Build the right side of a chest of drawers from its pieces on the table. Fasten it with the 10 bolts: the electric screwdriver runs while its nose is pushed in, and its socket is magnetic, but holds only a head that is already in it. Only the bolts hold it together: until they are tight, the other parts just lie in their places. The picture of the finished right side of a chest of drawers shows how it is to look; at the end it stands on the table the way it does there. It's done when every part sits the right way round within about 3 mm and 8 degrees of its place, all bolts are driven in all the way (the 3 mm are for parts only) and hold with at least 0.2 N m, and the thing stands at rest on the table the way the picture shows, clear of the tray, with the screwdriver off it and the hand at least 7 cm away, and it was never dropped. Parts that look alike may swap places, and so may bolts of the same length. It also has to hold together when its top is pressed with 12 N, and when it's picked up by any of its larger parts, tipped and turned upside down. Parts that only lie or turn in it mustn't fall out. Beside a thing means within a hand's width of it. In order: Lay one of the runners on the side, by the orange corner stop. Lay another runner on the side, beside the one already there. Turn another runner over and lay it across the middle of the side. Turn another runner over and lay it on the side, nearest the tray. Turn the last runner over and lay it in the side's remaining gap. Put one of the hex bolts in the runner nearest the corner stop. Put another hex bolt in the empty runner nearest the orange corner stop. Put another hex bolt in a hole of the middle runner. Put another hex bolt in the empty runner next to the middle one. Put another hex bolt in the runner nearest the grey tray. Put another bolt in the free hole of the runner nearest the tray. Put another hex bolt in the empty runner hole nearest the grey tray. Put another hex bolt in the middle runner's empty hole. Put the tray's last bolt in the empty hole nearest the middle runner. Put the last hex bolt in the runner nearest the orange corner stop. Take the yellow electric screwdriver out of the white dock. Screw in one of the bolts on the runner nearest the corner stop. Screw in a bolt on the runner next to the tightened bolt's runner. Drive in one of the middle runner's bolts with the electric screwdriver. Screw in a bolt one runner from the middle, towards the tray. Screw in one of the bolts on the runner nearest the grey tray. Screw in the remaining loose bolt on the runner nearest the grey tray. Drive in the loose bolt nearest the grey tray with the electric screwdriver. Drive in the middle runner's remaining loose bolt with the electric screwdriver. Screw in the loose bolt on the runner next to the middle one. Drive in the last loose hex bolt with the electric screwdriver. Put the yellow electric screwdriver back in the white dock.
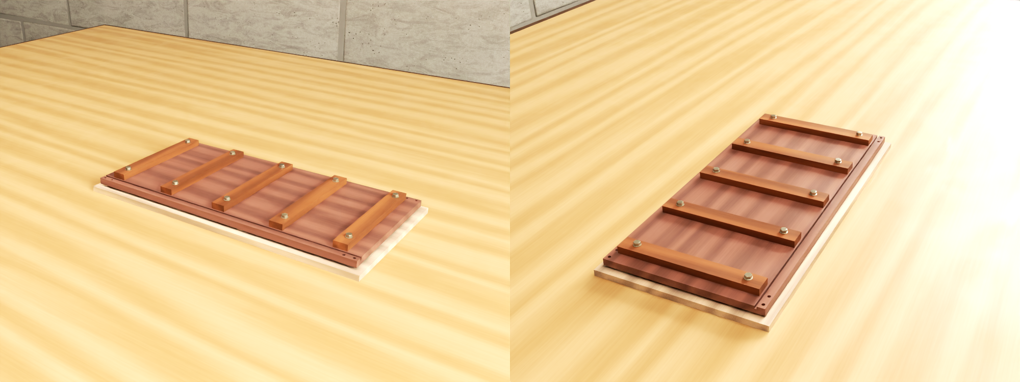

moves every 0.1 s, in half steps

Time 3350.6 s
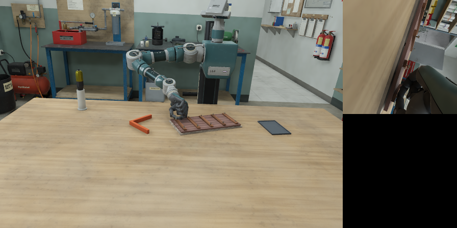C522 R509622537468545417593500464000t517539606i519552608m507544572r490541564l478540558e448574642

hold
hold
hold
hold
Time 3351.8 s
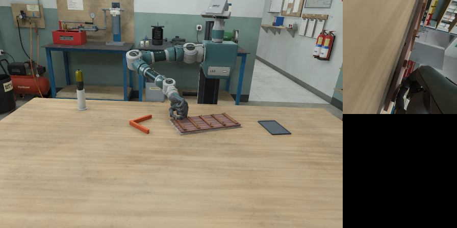C522 R509622537468545417593500464000t517539606i519552608m507544572r490541564l479540558e448574642

hold
hold
hold
hold
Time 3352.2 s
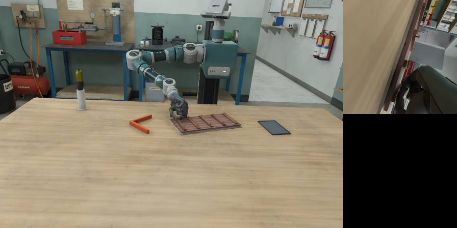C522 R509622537468545417593500464000t517539606i519552608m507544572r490541564l479540558e448574642

hold
hold
hold
hold
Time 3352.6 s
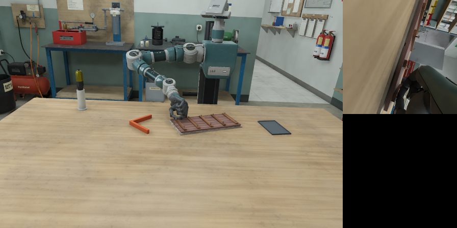C522 R509622537468545417593500464000t517539606i519552608m507544572r490541564l478540558e448574642

hold
hold
hold
hold
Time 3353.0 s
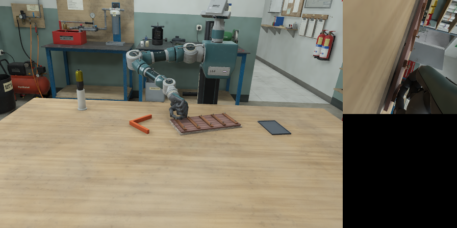C522 R509622537468545417593500464000t517539606i519552608m507544572r490541564l479540558e448574642

hold
hold
hold
hold
